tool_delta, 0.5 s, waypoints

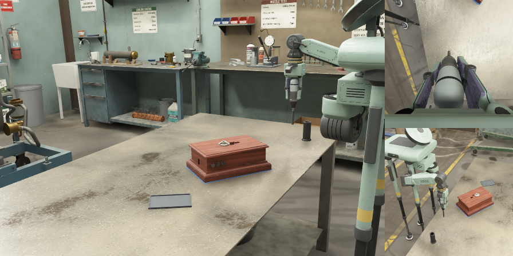R 466 331 1708, 0 100 -1, -80 1 60, 35. Base. Camera 1359, -1 27 96, 100 3 0

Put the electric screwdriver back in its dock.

R335491507499500571490
